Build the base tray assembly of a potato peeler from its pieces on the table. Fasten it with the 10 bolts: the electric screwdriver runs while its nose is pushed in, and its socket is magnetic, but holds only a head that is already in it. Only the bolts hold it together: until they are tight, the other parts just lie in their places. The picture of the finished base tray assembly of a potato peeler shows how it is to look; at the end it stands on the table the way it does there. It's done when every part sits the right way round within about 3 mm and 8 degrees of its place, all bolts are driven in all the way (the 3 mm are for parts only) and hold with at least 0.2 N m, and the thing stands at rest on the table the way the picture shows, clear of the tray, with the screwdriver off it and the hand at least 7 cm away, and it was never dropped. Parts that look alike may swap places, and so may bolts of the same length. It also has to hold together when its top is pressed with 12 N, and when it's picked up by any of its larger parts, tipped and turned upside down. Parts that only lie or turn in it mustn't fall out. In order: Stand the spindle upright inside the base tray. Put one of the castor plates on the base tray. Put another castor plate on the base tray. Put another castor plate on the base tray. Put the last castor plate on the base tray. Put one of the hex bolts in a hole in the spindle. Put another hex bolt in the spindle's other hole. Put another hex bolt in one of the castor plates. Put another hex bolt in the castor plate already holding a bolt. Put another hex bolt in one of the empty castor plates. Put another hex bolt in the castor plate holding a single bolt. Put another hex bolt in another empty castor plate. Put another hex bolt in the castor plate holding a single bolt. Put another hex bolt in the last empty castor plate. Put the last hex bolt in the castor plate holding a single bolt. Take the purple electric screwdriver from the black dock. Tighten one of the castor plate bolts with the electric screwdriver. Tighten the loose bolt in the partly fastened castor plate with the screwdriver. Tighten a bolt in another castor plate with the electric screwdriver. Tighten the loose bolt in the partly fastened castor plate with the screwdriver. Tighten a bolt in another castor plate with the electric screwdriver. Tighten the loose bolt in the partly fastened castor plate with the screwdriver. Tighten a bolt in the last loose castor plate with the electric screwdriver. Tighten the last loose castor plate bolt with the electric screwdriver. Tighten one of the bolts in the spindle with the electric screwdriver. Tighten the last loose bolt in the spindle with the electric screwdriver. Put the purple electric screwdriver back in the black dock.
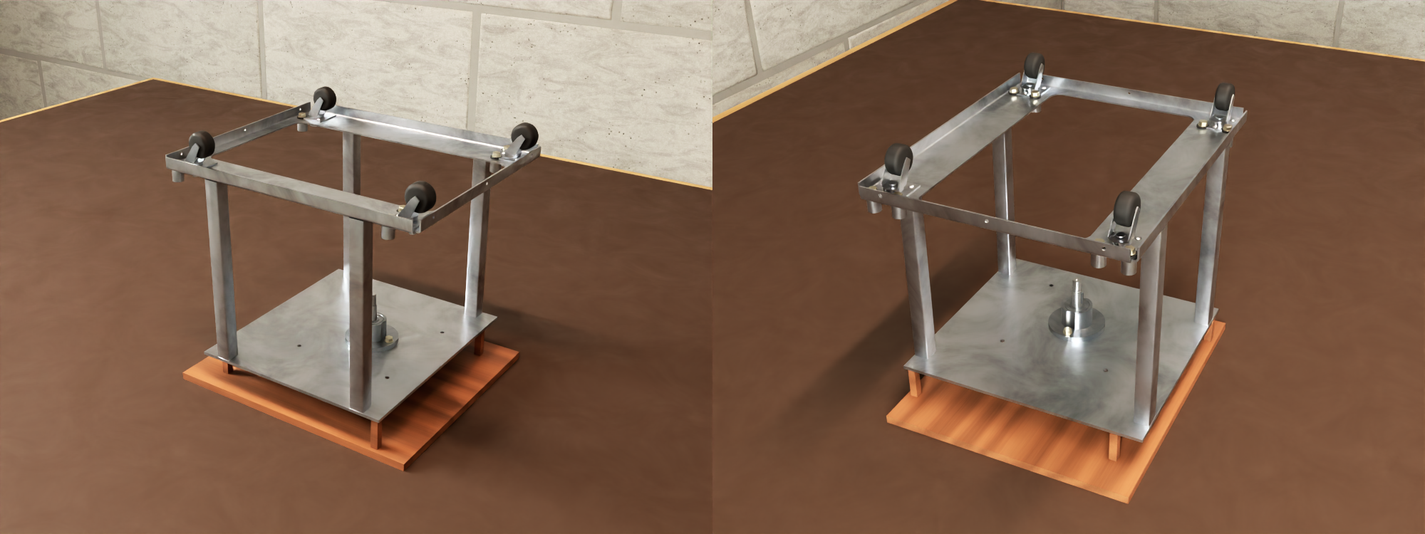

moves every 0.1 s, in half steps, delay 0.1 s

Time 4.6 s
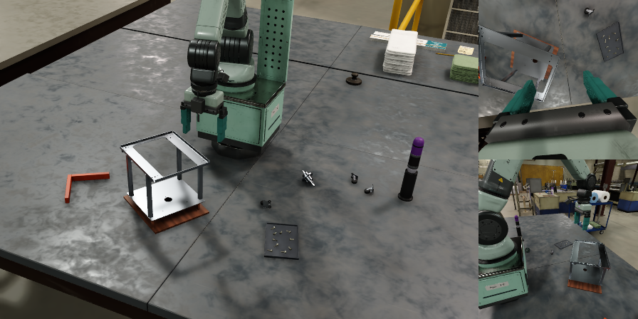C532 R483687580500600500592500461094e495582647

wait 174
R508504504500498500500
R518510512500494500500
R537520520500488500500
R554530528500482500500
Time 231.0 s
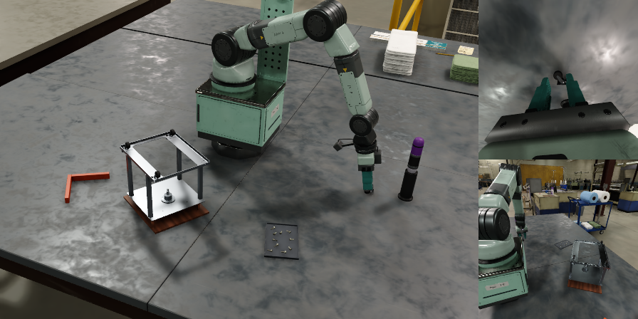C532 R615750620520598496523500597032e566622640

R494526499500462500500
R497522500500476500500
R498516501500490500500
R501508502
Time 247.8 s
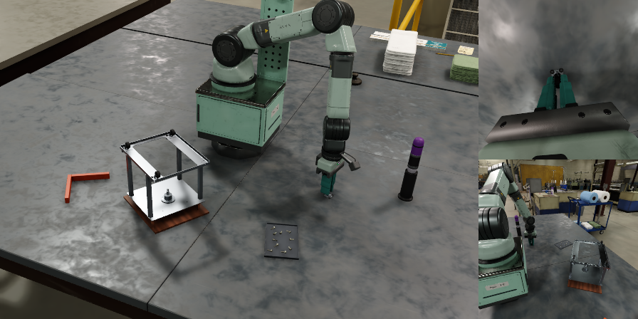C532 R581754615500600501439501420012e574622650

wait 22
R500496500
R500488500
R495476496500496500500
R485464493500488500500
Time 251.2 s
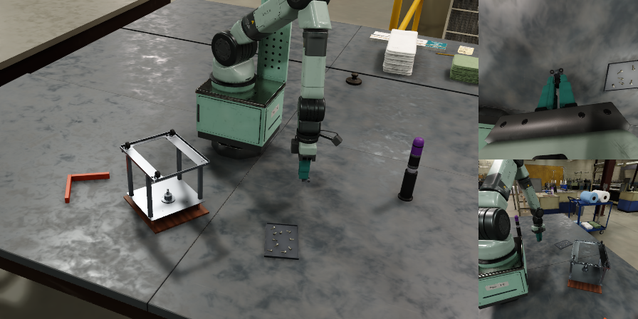C532 R559735608500600500498500400011e551602642

R410450471500424500500
R411452472500426500500
R411452472500426500500
R409454472501424502500
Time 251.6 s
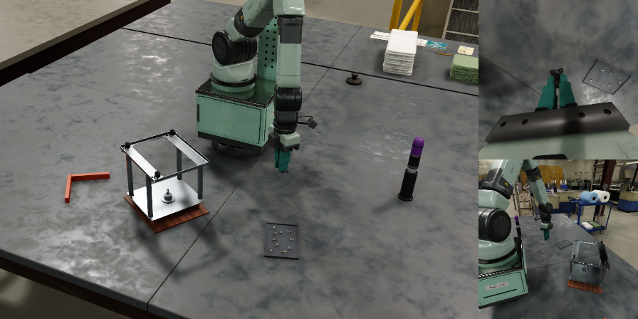C532 R541725602500600500550500413011e533593640

R413456471501426502500
R412454470500426500500
R413454471500426500500
R410454471498424501500
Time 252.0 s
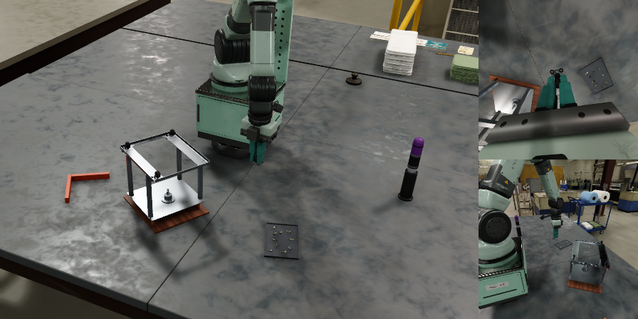C532 R519714595500600500591500458011e515587640

R410456471500424500500
R410458471501426502500
R413468471501428502500
R416482472500428500500
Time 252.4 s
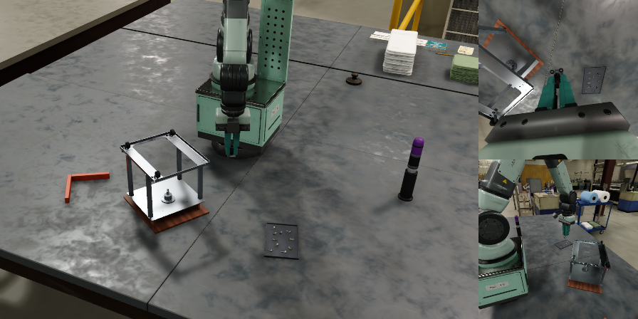C532 R503706590500600500600500505011e500584643

R427498476500438500500
R446510482498454501500
R467518489498472501500
R485516493
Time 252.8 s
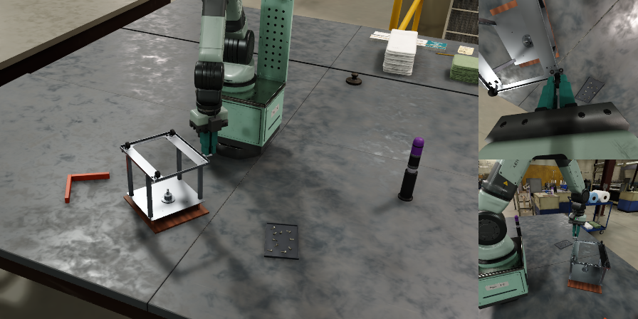C532 R485703585500600500585500553011e490586642

R496510498500496500500
hold
R500502500
hold
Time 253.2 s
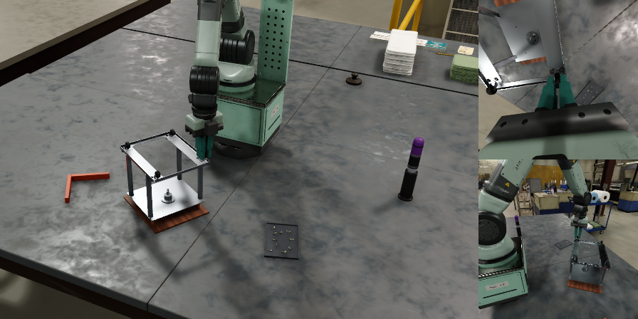C532 R483705584500600500581500558011e488588640

hold
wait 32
R501504502
R503508500
R503510500
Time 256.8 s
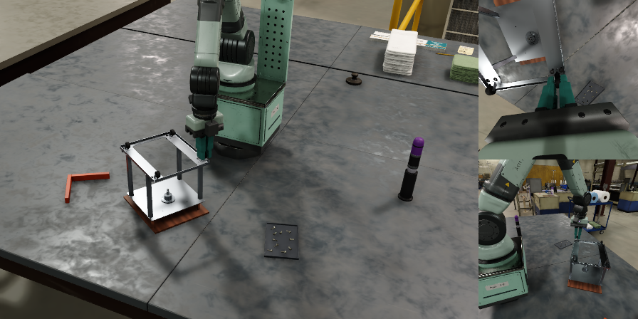C532 R483706584500600500581500558011e488588640

R502508499
R500506500
R500506500
hold
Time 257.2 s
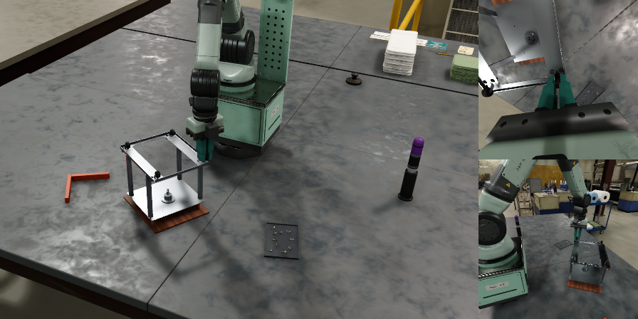C532 R484708584500600500581500558011e488589639

R500502500
R500502500
hold
R500502500
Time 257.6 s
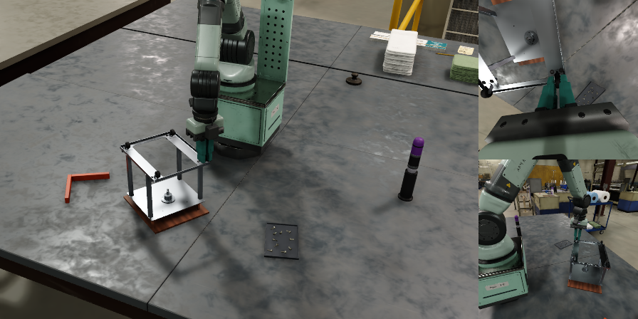C532 R484708584500600500581500558011e488589638

R500502500
R500504500
hold
hold
R502504499
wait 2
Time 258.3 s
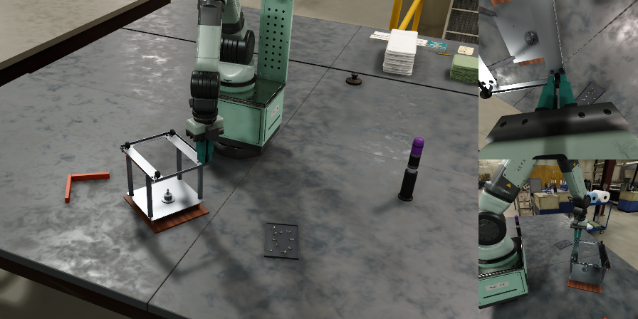C532 R484709584499600500581500558011e488589638

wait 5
R500502500
hold
hold
hold
R500504500
hold
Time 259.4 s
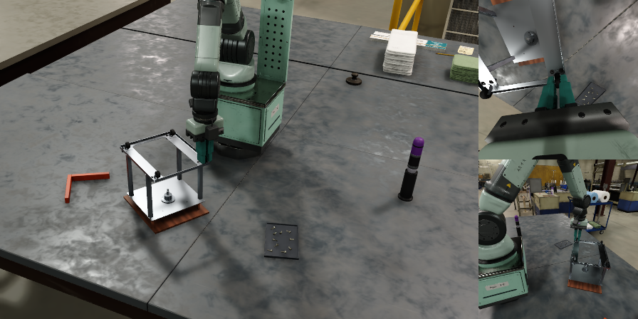C532 R484709584500600500581500558011e488589638

R502502499
hold
R500502500
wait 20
R500502500500500500521
hold
hold
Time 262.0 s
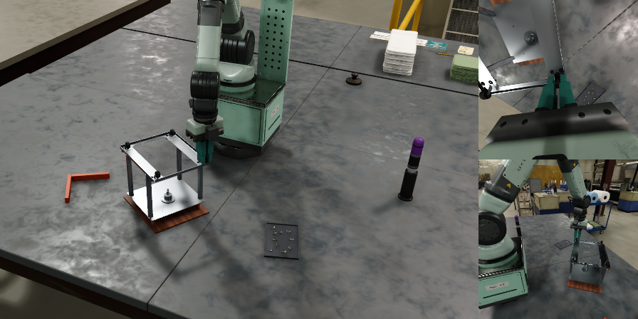C532 R484709584500600500581500558011e488589638

hold
hold
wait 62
R500496500
R500490500
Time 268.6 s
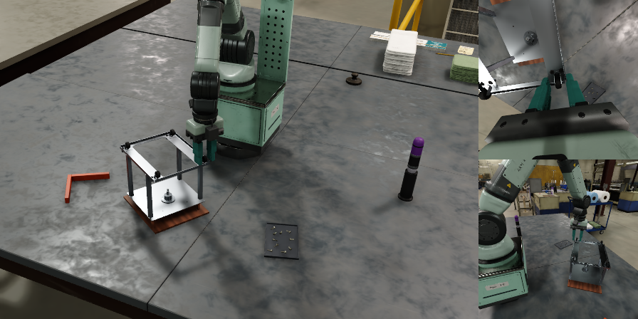C532 R484709584500600500581500558032e488589638

R505480497
R514468492500498500500
R530464486500494500500
R549472475500490500500
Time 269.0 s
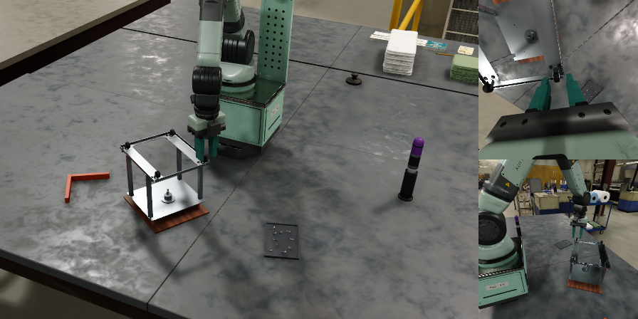C532 R486704583500600500581500559032e489588640

R564494466500488500500
R580518460500486500500
R584536459500484500478
R586546458500484500500
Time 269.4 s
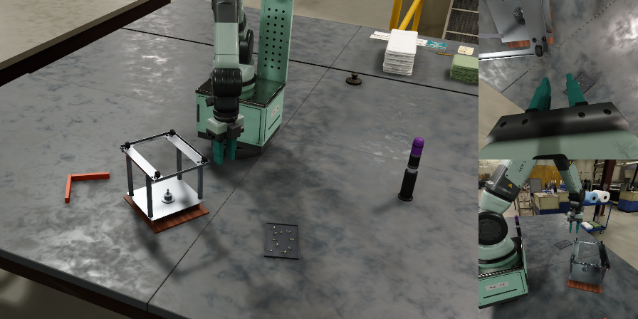C532 R500705575500600500575500566032e494589636

R584552459499484498500
R583554458499484498500
R583556458500484500500
R581556459500484500500
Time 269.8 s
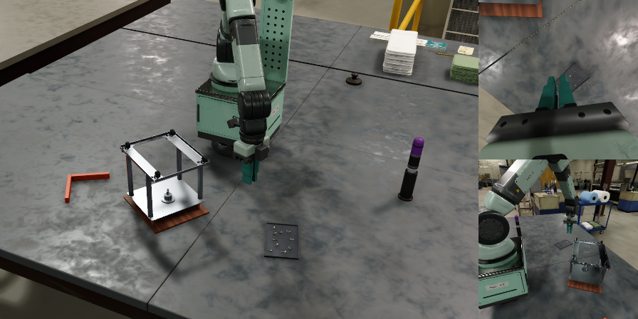C532 R518716566500600500566500575010e502599625

R581556459499484498500
R585556457499484498500
R581554459500484500500
R578550461500486500500
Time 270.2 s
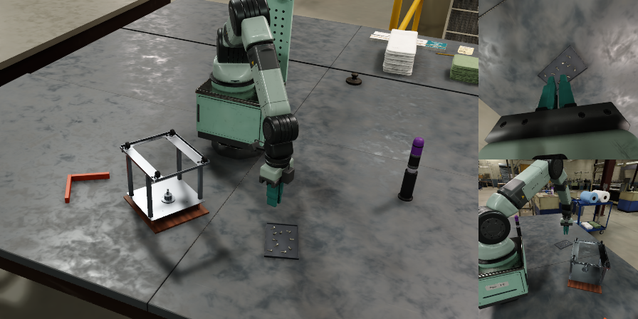C532 R535727558500600501557499582010e511613615

R564542466497488500500
R544530476497490500500
R527518486
R513508493500498500500
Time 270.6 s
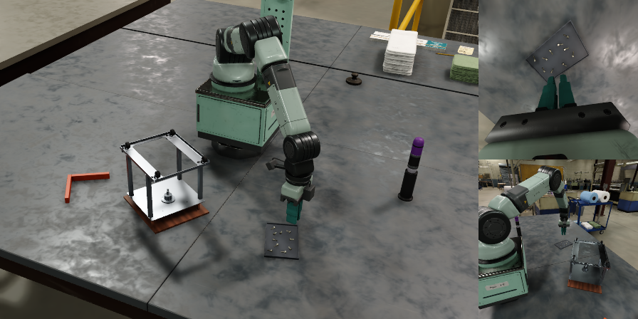C532 R547735551500600500550500587010e519625609

hold
hold
hold
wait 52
R496506501498496494500
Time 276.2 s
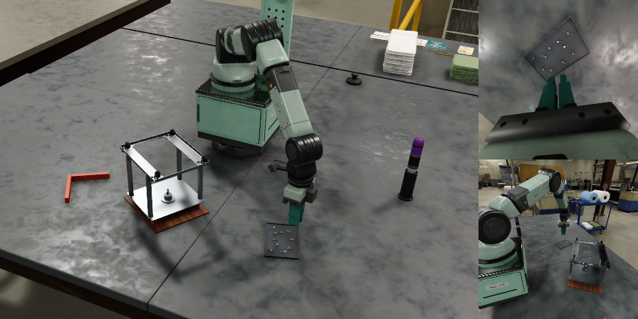C532 R548736551500600500550500587010e520627609

R490516503497490485500
R477532506492480471500
R471544511488472459500
R465552513486468453500
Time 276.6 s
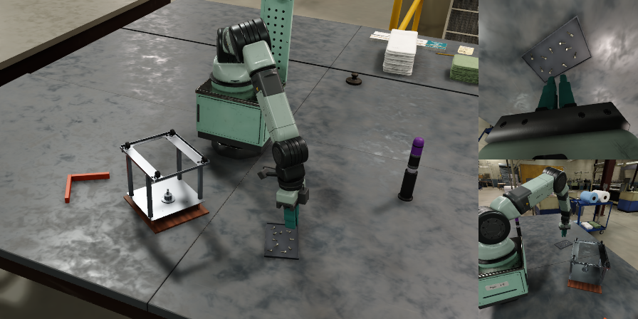C532 R545741552514599497540497592010e512627608

R467550512483468453500
R474538509482474461500
R480526507486482470500
R491514504494490485500
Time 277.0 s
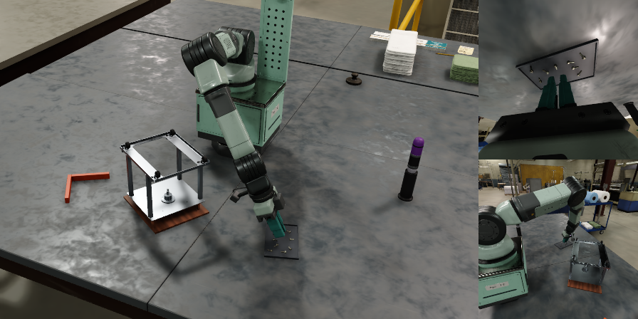C532 R539750554544589492519499598010e482638606

R496506501498496494500
hold
hold
hold
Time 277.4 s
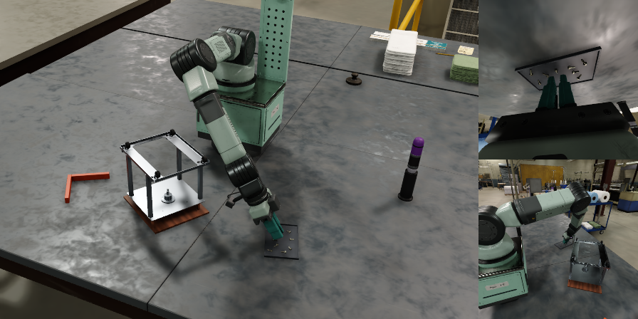C532 R538751555549587492516500599010e474644606

hold
hold
hold
R500500500
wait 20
R497502500500502500500
R497508500499504498500
R497510500499504498500
R500510500
R500510500
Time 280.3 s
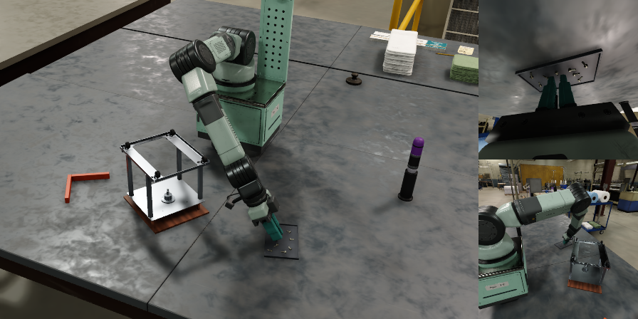C532 R538753554549587491518500598010e474644606

R500508500
R500504500
R500504500
hold
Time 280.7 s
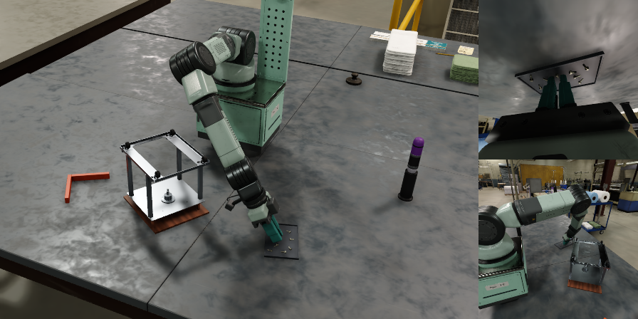C532 R538754554549587491519500598010e474646606

hold
R500500500500500500497
hold
hold
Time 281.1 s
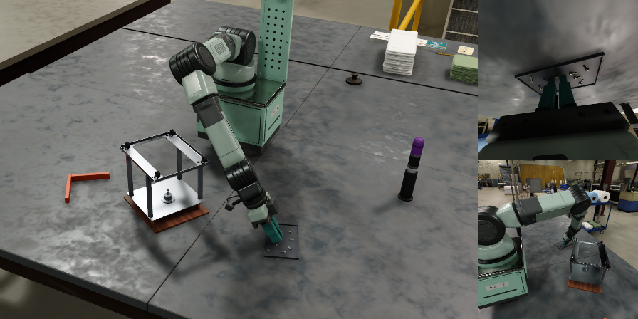C532 R538754554549587491519500598007e474646606

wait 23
R500496500500502500500
R500490497504506502500
R497486490511516505500
R497486482517528510500
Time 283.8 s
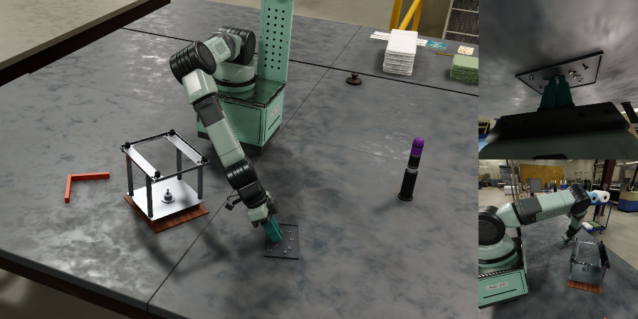C532 R538753554548587491521499598007e475645606

R494490475528544515500
R493492466533558518500
R489496461535566522500
R488500462535570524500
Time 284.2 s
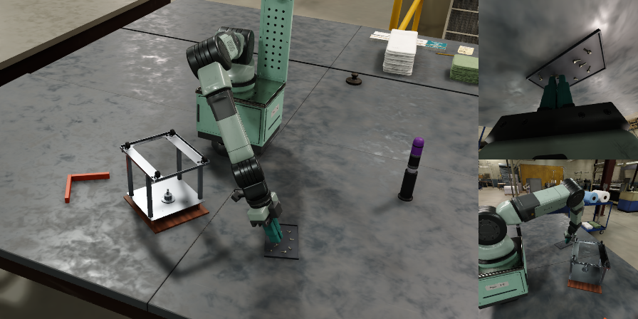C532 R536751549537593494550485586007e487639604

R488502462533572526500
R489504464530574528500
R487506465524576530500
R487508468519572530500
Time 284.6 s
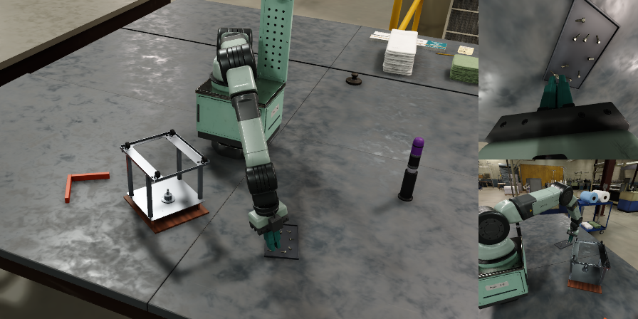C532 R534751541518598503588482544007e507644602

R489510474516562526500
R490510480512548521500
R493508487507530513500
R498508494502514506500
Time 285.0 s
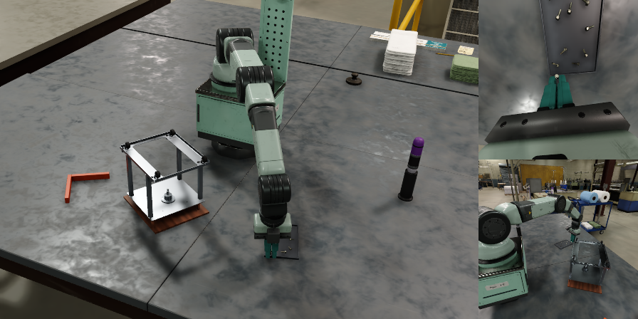C532 R532753536504599510600496502007e517658601

R499504498500506503500
hold
R499500498500500500500
hold
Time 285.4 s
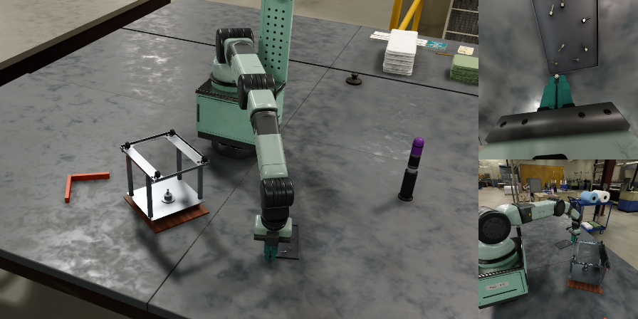C532 R531754535500599511600501492007e518662601

hold
hold
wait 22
R501504502501500502500
R501506502
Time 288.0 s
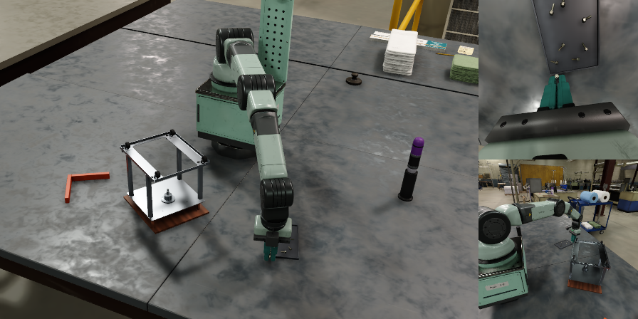C532 R531754534500599511600500492007e518662601

R503506500
R502502499
hold
R498502501
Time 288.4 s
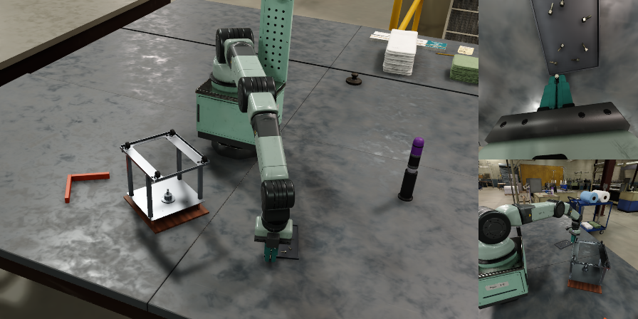C532 R531755534500599512600501492007e519664601

R498504501
hold
R500502500
hold
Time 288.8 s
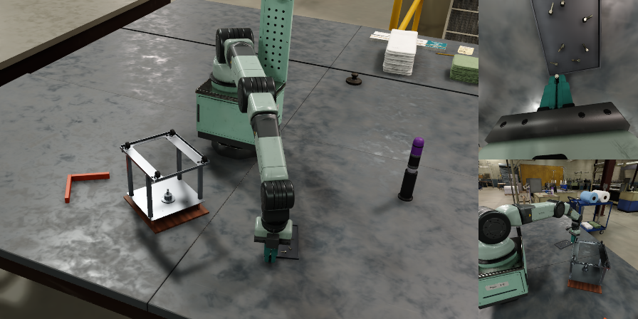C532 R531755535500599512600501492007e519664601

R500502500
hold
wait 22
R500500500500500500503
hold
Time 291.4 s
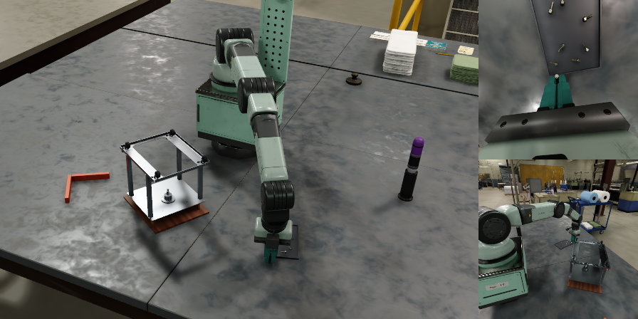C532 R531756535500599512600501492007e519665601

hold
hold
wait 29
R500498500498500501500
R500498500496500501500
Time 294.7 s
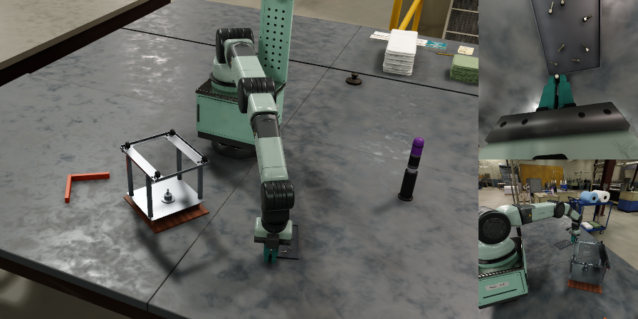C532 R531756535500599512600501492009e519665601

R502496499488500501500
R500494497477500502500
R500492497465500503500
R500490500452498502500
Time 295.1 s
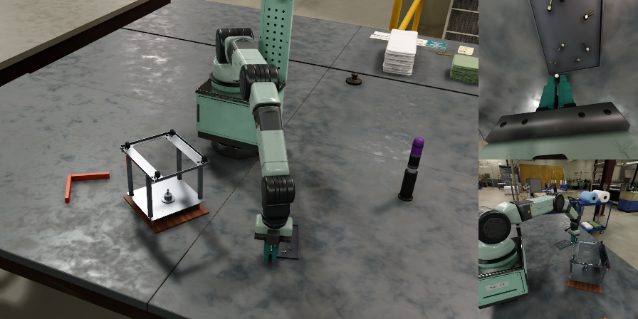C532 R531755534499600503600502492009e520655602

R498490501444498504500
R500490503439500504500
R501492502444500504500
R501492502449500504500
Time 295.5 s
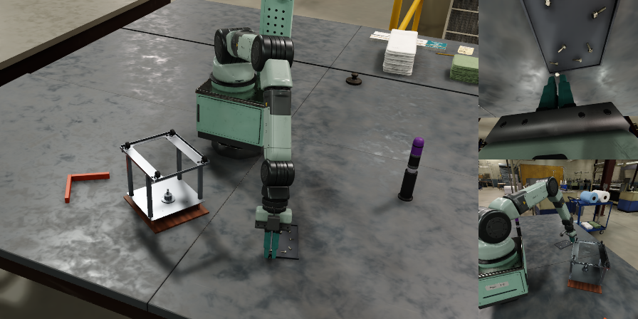C532 R531753534496594466600501492009e528636607

R498494501462500502500
R501494502474500501500
R498498501484500502500
hold
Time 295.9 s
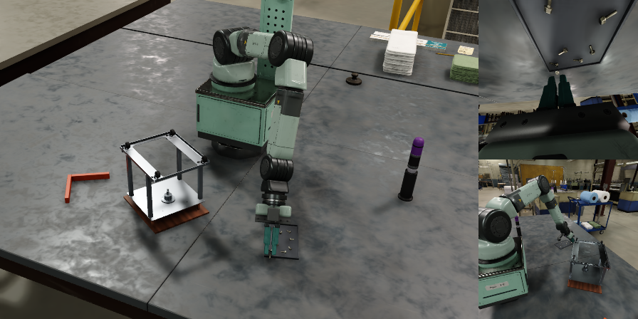C532 R531752535495580440600500492009e541635613

hold
hold
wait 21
R501502502
R501504502
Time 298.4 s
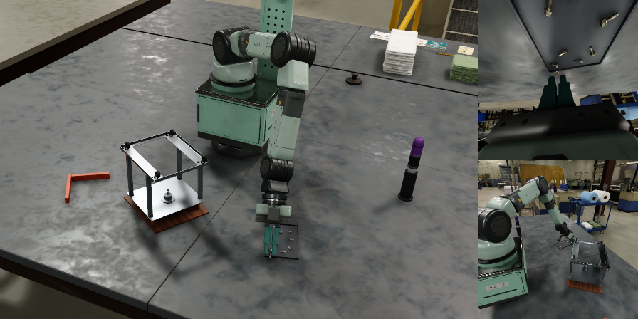C532 R531752535494578438600501492009e543636613

R501504502499498498500
R500502500
R500502500500500500500
hold
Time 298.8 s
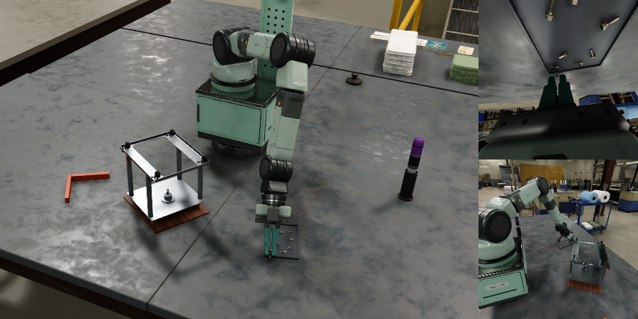C532 R531752535496578437600500493009e542637613

hold
R500502500
hold
R500502500500500500497
hold
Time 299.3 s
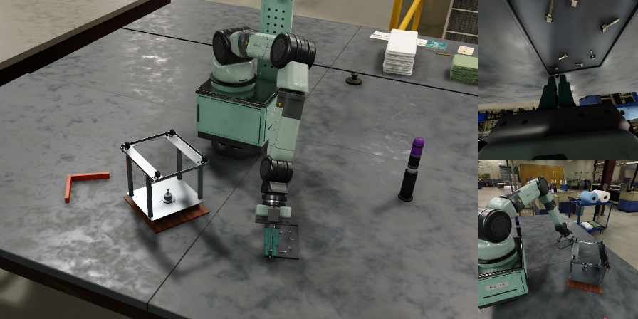C532 R531753535495578438600500492009e542637613

hold
hold
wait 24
R500498500
R498492501
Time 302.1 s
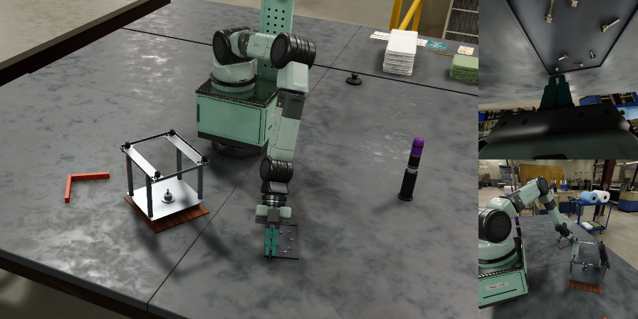C532 R531753535495578438600500492006e542637613

R495480506500504497500
R488466514501510492500
R474454521507520485500
R458440530509530479500
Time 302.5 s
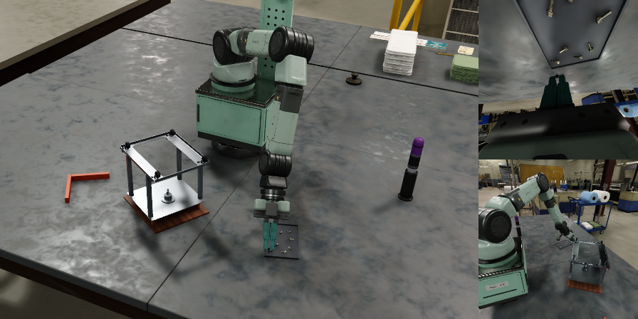C532 R529748537495579438599496487006e541633614

R449434539510536473500
R441432545512542469500
R437430545514546468500
R437430545513546471500
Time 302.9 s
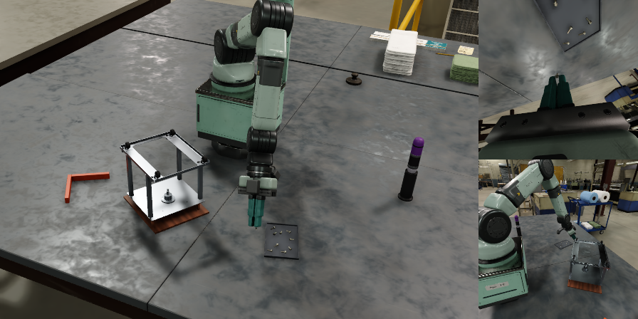C532 R518734546495584446589479460006e526615617

R436430548515548472500
R436432548515548472500
R435430547513550473500
R439432546514550475500
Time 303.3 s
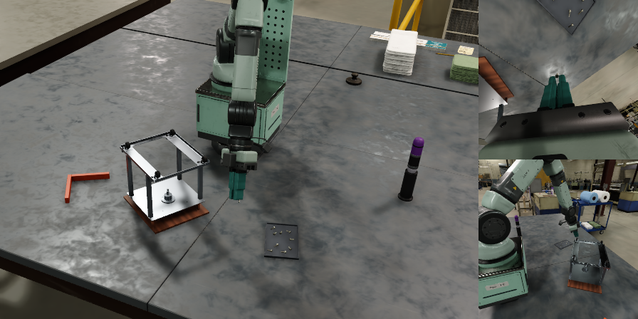C532 R505719556496590456564468430006e511600625

R438430547515552477500
R436432548516552478500
R432440549515556480500
R427448552515560480500
